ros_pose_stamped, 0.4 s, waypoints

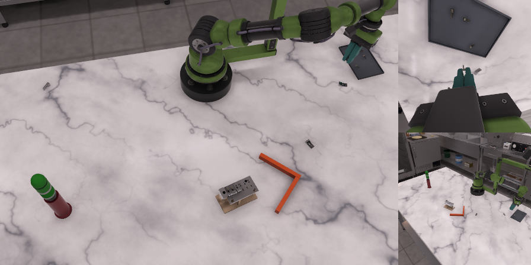R 42 468 61, 14 -21 -97, 83 56 0, 6. Camera 816 -187 1096, -49 10 -86, 20 98 0
pose: {position: {x: 0.0417, y: 0.4679, z: 0.0611}, orientation: {x: 0.463, y: 0.877, z: -0.059, w: 0.110}}
gripper: {position: 0.0060}

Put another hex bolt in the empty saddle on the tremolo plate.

pose: {position: {x: 0.1247, y: 0.3416, z: 0.0902}, orientation: {x: 0.490, y: 0.834, z: -0.132, w: 0.216}}
gripper: {position: 0.0000}
